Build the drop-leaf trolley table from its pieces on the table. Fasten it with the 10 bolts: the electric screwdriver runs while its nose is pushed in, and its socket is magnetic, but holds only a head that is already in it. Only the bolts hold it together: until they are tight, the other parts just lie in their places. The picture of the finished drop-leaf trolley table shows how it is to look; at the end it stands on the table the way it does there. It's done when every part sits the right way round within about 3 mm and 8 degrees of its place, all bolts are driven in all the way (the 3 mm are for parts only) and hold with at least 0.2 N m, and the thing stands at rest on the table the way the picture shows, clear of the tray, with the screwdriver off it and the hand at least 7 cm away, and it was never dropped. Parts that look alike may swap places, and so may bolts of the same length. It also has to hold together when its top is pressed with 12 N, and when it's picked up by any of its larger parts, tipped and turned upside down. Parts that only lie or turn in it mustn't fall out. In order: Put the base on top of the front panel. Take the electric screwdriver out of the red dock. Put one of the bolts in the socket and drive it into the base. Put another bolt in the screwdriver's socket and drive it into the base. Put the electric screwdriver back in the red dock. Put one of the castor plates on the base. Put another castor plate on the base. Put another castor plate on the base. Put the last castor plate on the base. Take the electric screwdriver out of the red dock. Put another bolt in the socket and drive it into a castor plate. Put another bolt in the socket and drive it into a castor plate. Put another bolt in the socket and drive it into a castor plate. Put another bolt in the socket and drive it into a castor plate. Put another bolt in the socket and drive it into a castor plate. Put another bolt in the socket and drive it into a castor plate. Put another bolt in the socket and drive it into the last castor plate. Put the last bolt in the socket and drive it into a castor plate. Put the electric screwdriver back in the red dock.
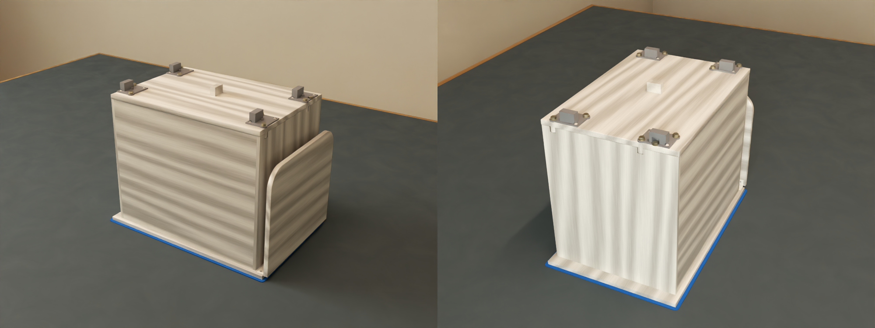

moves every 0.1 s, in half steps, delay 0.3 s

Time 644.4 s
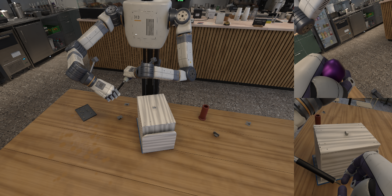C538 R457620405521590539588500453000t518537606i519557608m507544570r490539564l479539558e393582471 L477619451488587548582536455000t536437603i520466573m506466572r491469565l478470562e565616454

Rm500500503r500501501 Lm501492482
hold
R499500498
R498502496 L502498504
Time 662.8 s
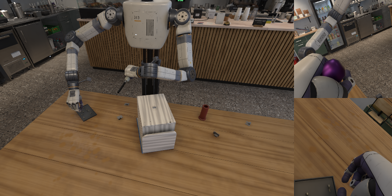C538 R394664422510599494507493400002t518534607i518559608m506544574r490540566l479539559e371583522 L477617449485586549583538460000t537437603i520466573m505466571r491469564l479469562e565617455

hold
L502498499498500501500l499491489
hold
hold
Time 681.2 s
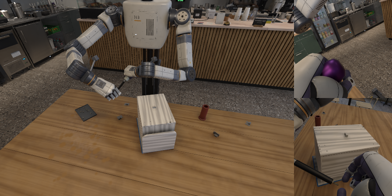C538 R457618404521590539588499452004t518533606i518561608m507543574r490541566l478540559e392580469 L478619454487587547582536455000t536437603i519466573m505466571r491468564l479469562e566618457

R499488507478506499500 L507468480531484496500r498490490
R501486513473508498500 L509460475534484494500
R503486523472508497500e461502551 L507454471534484494500
R506486530470508495500 L506452469534484494500l498489488
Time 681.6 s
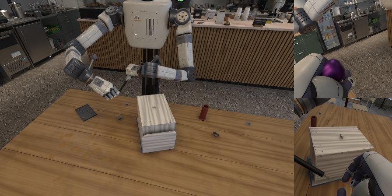C538 R457616403523593530587494451004t518533606i518561608m507543574r490540566l479540559e389580473 L480614454485580558585540467000t537437603i520466573m505466571r491469564l478469562e567618458

R508486540470508495500 L504450468533484495500
R511488547470510495500 L506450467533484497500r499490490
R514490553472508497500 L506450469533484497500i502489481
R515492555477506497500 L507452471534484494500l499489488
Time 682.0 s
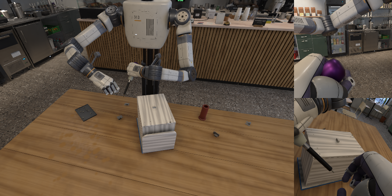C538 R458613407526596509584483448004t518533606i518561608m507543574r490540566l479540559e381581484 L481605448481564574590542487000t537437603i520466573m505466571r491469564l478470562e567617457

R515492550481506497500 L508452473534484494500
R513494546483506496500 L507452471534484494500
R512496538486504497500 L509450470534484494500
R508498529491502499500 L509446470533484495500
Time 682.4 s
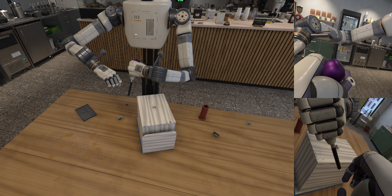C538 R460611417528596490580471448004t518533606i518561608m507543574r490540566l479540559e375581497 L482594443473545585592540507000t537437603i520466573m505466571r491469564l478470562e567617456

R504498515496500500500 L510446472533484497500l500488487
R502500506 L510446472533484497500
L508450473534484494500m502491485
L507456475534484494500
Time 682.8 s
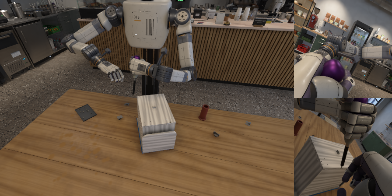C538 R462610423528594481579466448004t518533606i518561608m507543574r490540566l479540559e373581503 L483583437465525590591532527000t537437603i520466573m505466571r491469564l478470562e569616456

L506468482533484495500
L506476489529486496500
L504490494523488497500
L503502497518492497500l499489488
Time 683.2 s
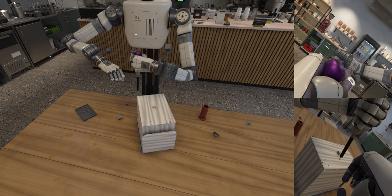C538 R463610424529594481579466449004t518533606i518561608m507543574r490540566l479540559e373581503 L485573432455504589588520543000t537437603i520466573m505466571r491469564l479469562e571616457

L500522500510496498500r500490490
L501538502
L499542503
L498536501r499490490l499489488
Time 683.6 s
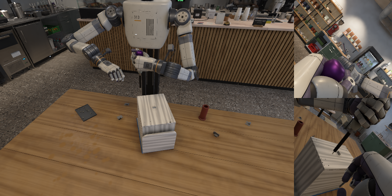C538 R463610424529594481579466449004t518533606i518561608m507543574r490540566l479540559e373581503 L485571430449491585585510552000t537437603i520466573m505466571r491469564l479469562e574618461

L498522501
hold
hold
Lm502492484
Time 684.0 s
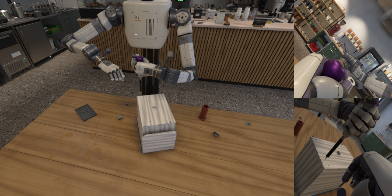C538 R462610424529594481579466449004t518533606i518561608m507543574r490540566l479540559e373581503 L485579430449490585585510552000t537437603i520466573m505466571r491469564l478469562e573620464

hold
hold
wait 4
L502502499
L504508498
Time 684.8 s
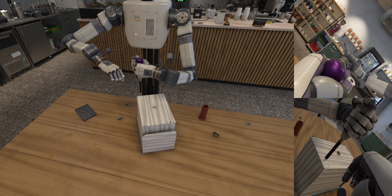C538 R462610424529594481579466449004t518533606i518561608m507543574r490540566l479540559e373581503 L485580430449490585585510552000t537437603i520466573m505466571r491469564l478469562e573620464

L504512498
L502512499
L502508499
L504504498r498490490
L502502499
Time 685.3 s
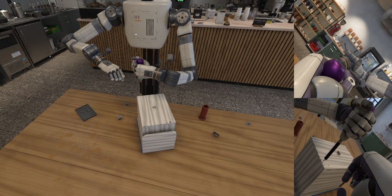C538 R463610424529594481579466449004t518533606i518561608m507543574r490540566l479540559e373581503 L485581430449490585585510552000t537437603i520466573m505466571r491469564l478469562e574620465

L497502503
L493502505
L493500505
L495500504r499490490l498489488
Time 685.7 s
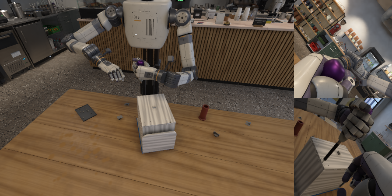C538 R462610424529594481579466449004t518533606i518561608m507543574r490540566l479540559e373581503 L486582430449490585585510552000t537437603i520466573m505466571r490469564l478469562e574620465

L496500502
L500502500
L503502497
L505502496l499488488
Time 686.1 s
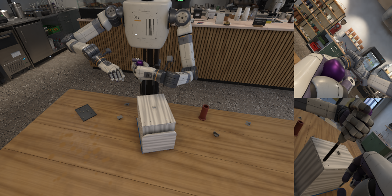C538 R463610424529594481579466449004t518533606i518561608m507543574r490540566l479540559e373581503 L485583430449491585585510552000t537437603i520466573m505466571r491469564l478470561e574620465

L505500496
L504500500
L503500503l499489487
L502502504
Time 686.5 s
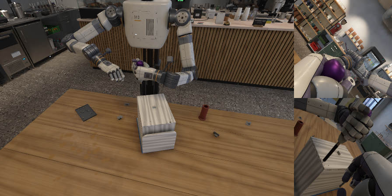C538 R462610424529594481579466449004t518533606i518561608m507543574r490540566l479540559e373581503 L485583430449491585585510552000t537437603i520466573m505466571r491469564l478470562e574620465

L498502505r500490490
L496502506
L494500507
L497500503
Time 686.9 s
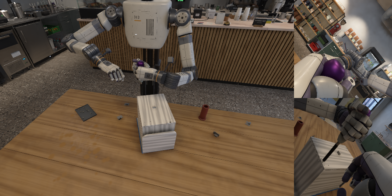C538 R462610424529594481579466449004t518533606i518561608m507543574r490540566l479540559e373581503 L486584430449490585585511552000t537437603i520466573m505466571r491469564l478470561e574620466

L500500500l500488488
L499502498
L499502498
L500500500r499490490
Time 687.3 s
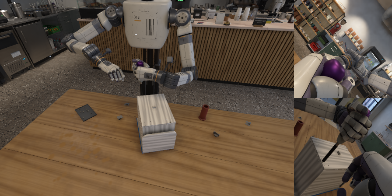C538 R463610424529594481579466449004t518533606i518561608m507543574r490540566l479540559e373581503 L485584431449491585585510552000t537437603i520466573m505466571r491469564l478470561e574620466

hold
hold
Ll499489488
hold
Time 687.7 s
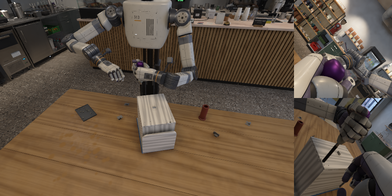C538 R463610424529594481579466449004t518533606i518561608m507543574r490540566l479540559e373581503 L485585430449491585585510552000t537437603i520466573m506466571r491469564l479469562e574620466

hold
hold
Lr498490490
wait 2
L501504502l499489488
L501506502i501489481
L498508501
L498508501
L500508500
